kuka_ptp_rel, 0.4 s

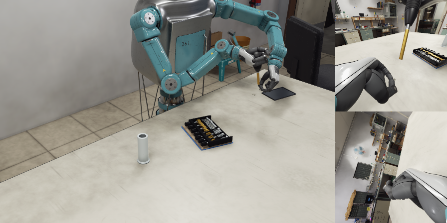R joints 36 -2 -48 111 -40 -63 164, 575 38 317, 73 62 28, 67 -61 -41, 0, tips 36 63 103, 20 34 72, 5 33 71. L joints 73 55 -86 102 94 -29 24, 491 126 87, -27 -55 -79, -92 40 3, 0, tips 18 -41 105, 19 -53 107, 6 -45 63. Torso joints 262. Base. Camera 1350 -1232 823, -65 58 -48, 67 75 0

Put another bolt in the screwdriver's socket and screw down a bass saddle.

R: PTP_REL {A1 -0.06, A2 0.03, A3 0.02, A4 -0.05, A5 -0.04, A6 0.10, A7 0.07}
L: PTP_REL {A1 -3.28, A2 1.61, A3 -0.91, A4 1.90, A5 -0.70, A6 10.68, A7 12.77}
